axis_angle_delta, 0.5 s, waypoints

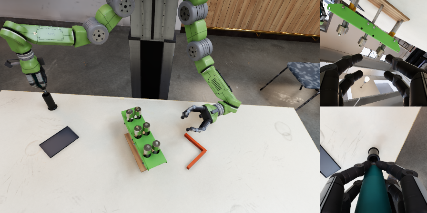R 287 -512 932, 0 0 -100, -94 -34 0, 8, tips 19 -11 146, 18 13 145, -18 13 145, -18 -12 145. L 457 184 917, 50 -87 0, 75 43 -50, 42, tips 18 29 147, 18 -29 147, -18 -29 146, -18 29 147. Base. Camera 970 25 1591, -66 4 -75, -2 100 7

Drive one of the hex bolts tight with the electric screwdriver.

right position: 1.1 1.0 6.1; rotation: -0.35 0.87 -0.33 0.1; gripper: 0.0; thumb: -0.1 1.9 -1.0; index: 0.4 -2.8 -1.6; middle: 0.4 -2.7 -1.5; ring: 0.3 2.8 -1.7
left position: 0.0 0.0 0.0; gripper: 4.1; thumb: 0.0 -0.1 0.0; index: 0.0 0.0 0.0; middle: 0.0 0.0 0.0; ring: 0.0 0.1 0.0
base: 0.0 -0.1 0.0
